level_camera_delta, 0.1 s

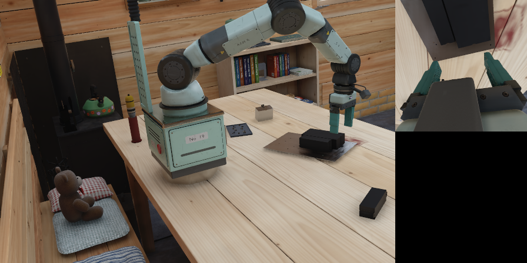R 451 523 1397, -7 100 -1, 73 6 68, 88. Camera 622, -4 33 94, 99 11 0

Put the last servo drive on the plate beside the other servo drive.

R491497454497516513476
